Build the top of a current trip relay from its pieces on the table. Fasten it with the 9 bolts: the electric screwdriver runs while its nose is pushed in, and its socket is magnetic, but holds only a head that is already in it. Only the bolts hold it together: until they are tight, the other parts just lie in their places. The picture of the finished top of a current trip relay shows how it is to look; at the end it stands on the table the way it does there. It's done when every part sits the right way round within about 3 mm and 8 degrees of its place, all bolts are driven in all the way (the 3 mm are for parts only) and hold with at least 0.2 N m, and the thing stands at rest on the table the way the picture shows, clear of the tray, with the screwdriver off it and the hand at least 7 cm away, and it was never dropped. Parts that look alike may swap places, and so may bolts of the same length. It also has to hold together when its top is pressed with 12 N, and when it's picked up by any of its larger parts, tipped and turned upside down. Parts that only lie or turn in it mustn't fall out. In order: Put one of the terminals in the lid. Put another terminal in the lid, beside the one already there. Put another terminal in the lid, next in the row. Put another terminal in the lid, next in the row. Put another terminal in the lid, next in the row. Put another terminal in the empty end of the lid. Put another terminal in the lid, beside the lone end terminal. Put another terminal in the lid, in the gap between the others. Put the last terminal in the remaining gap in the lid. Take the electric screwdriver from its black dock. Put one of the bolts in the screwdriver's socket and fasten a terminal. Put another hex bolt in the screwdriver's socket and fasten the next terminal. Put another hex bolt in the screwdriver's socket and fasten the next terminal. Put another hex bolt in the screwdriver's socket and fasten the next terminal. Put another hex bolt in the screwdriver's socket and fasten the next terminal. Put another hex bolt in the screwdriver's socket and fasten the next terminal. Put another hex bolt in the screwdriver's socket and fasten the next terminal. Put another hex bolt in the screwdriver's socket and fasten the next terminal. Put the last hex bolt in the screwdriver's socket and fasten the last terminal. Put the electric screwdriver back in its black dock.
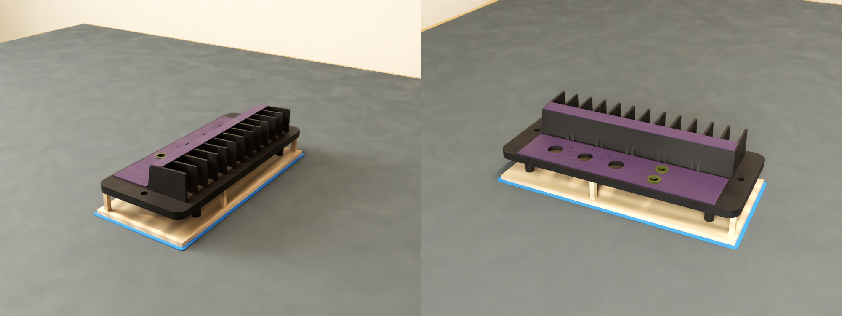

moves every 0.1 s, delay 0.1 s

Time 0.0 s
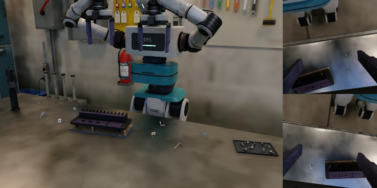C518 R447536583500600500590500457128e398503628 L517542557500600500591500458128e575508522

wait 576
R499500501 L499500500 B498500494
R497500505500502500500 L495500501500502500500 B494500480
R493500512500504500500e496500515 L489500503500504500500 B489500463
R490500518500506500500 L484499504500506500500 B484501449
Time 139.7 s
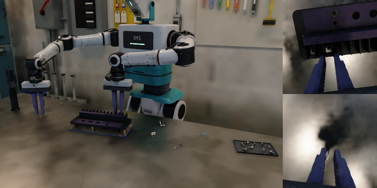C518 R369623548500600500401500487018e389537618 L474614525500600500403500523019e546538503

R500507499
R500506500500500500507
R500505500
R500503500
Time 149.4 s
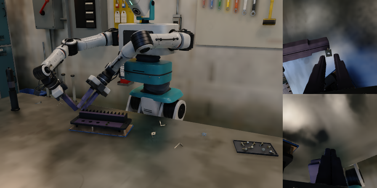C518 R415618555544582536464480591000e400541601 L422615548441570459558571539019e502527527

hold
hold
R500500500500500500514
R500500500500500500509
hold
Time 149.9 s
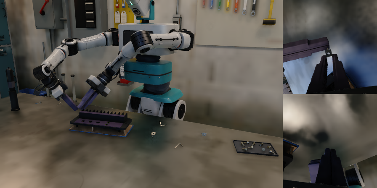C518 R415618555544582536464480591004e400541601 L422615548441570459558571539013e502527527

hold
hold
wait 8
R500499499
R498495498
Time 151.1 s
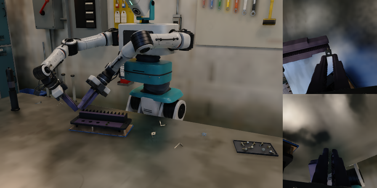C518 R415618554544582536464480591008e400541601 L422615548441570459558571539013e502527527

R495490497
R491485495499500500500
R487483497499499500532 L501499500501499501500
R482484507498498500500 L504497499504497501500
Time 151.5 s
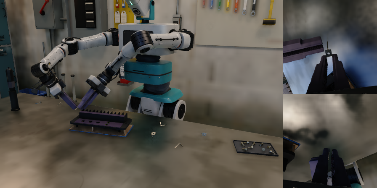C518 R412612553544583535464481591008e401538600 L422615548441570459558571540013e502527526

R477489519496497500500 L507494497508493501500
R473496531494496501500 L512489494513487501500
R471501538494494501500 L517486491517482502500
R470503539494494500500 L521484489520478502500
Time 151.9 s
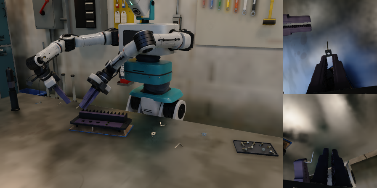C518 R401609563541585531459487590008e391534615 L426611546446575462549565559013e509526520

R470502538494494500500 L522484489521476501500
R469503538494494501500 L522487489521475501500
R470504538494495501500 L522489489520474501500e522500486
R474506535494495501500 L522491490519473500500
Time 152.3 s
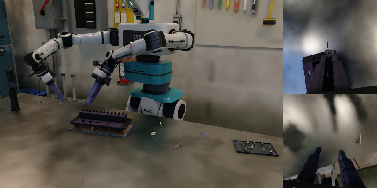C518 R388610580538589526450495587040e385532634 L436604541457585470519541589013e520526512

R478508530496495501500 L522492491518472499500
R485512521498497501500 L522494490517472498500
R492513512498498500500 L522494489516472497500
R497510505499499500500 L522495490515471497500
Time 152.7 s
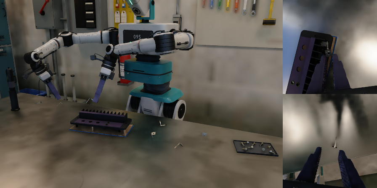C518 R379615592535591523445500584040e383533643 L446601537469593479478514596013e529527507

R499507501 L522496491514471496500
L522496490513470495500e512499495
L523496490512470495500
L523499490510470494500
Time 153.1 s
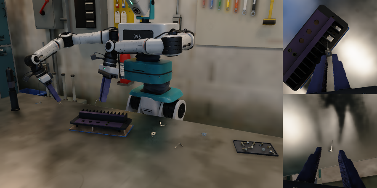C518 R379617593535591523445501584040e384533643 L456598532482598488437498577013e535528505

L523502491509470493500
L521503491508471493500
L519506491507474493500
L514511493505481495500
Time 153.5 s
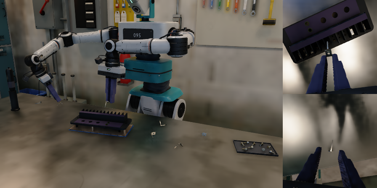C518 R379617593535591523445500584040e384533643 L466600528495600497409497541013e540530504

L509514496503488497500
L505515498501494498500
L502514499
L501510501
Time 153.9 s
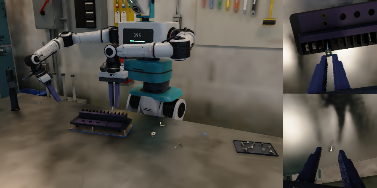C518 R379617593535591523445500584040e384533643 L470606527500600501403500525013e541533503

L500506501
L500503500
hold
hold
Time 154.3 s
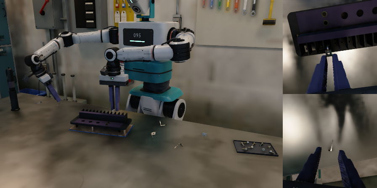C518 R379617593535591523445500584040e384533643 L470608527500600501403500526013e541534504

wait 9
L500501500
hold
L500503500500501500500
L500504500
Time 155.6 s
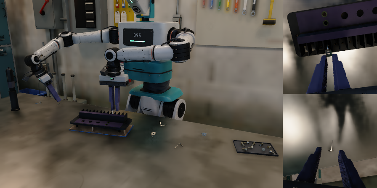C518 R379617593535591523445500584040e384533643 L470609527500600501404500526013e541534504

L500505501
L500504501
L500503500
L500503499
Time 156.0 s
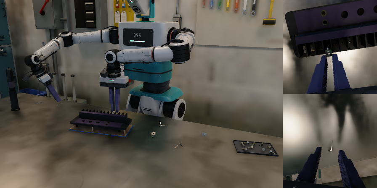C518 R379617593535591523445500584040e384533643 L470611527500600501404500527013e541535504

L500503499501500502500
L500501499502500505500
L500500500501500502500
L500501500499500496500
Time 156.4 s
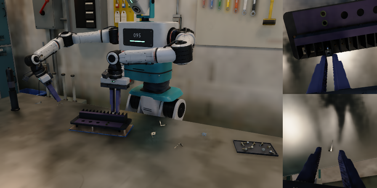C518 R379617592535591523445500584040e384533643 L470611527497600502404496527013e543536503

L500501500498500493500
L500500500498500493500
L500500500499500498500
L500501500501500504500
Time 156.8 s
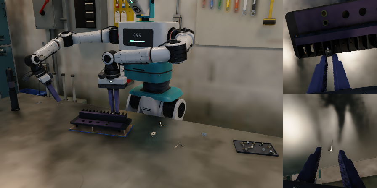C518 R379617593535591523445500584040e384533643 L470612527505600500404504527013e538536504

L501501500502500507500
L500500500502500507500
L499501500501500502500
L500501500499500496500
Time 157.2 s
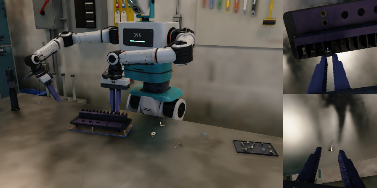C518 R379617592535591523445500584040e384533643 L470612527497600502404496527013e543537503

L500501500498500493500
L500500500498500493500
L501500499499500498500
L501500499500500504500
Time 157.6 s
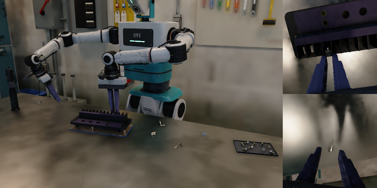C518 R379617593535591523445500584040e384533643 L470612527505600500404504527013e538536504

L500500500502500507500
L500501500502499507500
L499502500501500502500
L500502499499500496500
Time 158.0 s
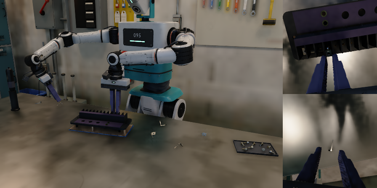C518 R379617592535591523445500584040e384533643 L470613527497600502404496527013e544537503

L500502499
L500502499499500498500
hold
L500500500500500500500
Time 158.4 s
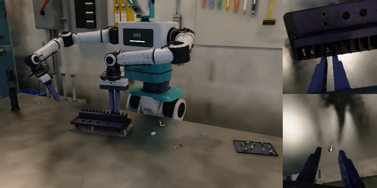C518 R379617593535591523445500584040e384533643 L470613526501600501404501527013e541537504

L500500500
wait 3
L500501500
hold
L500502499
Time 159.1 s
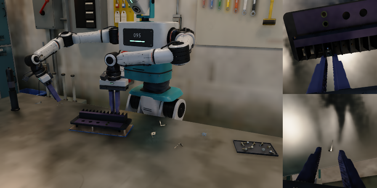C518 R379617593535591523445500584040e384533643 L470614526500600501404500526013e541537504

L500502499500500500515
L500501500500500500507
hold
hold
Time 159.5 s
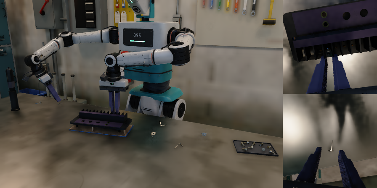C518 R379617593535591523445500584040e384533643 L470614526500600501404500527013e541537504

hold
hold
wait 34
R500500500500500500473
R499502500
